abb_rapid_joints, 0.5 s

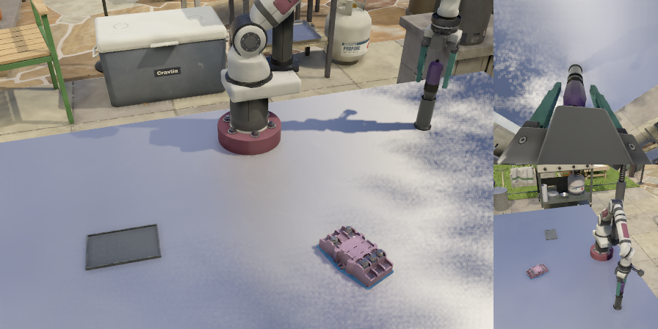R joints -81 42 77 -20 72 110, 80 477 141, 0 0 -100, -75 -66 0, 57. Camera 1089 -298 744, -78 21 -59, 27 96 -1
MoveAbsJ [-80.6,42.0,76.9,-20.0,72.0,109.7], vmax, fine, tool0;
g_MoveTo 57.3;

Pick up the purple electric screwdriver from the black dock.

MoveAbsJ [-80.5,43.3,78.3,-18.8,68.3,110.9], vmax, fine, tool0;
